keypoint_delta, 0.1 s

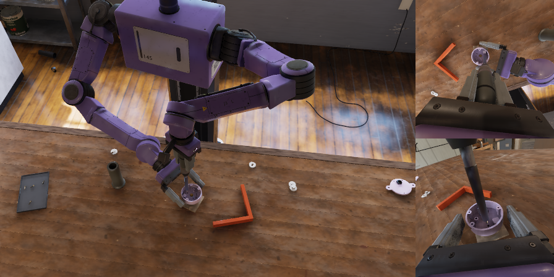R -59 1120 650, 70 34 -63, -67 0 -74, 88. L -71 948 656, 0 100 0, -74 0 67, 31. Base. Camera 1923, 0 79 62, 100 0 0

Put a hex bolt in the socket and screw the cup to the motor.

R500500500495500495505500506 L500499500522500481478500520 B500500500
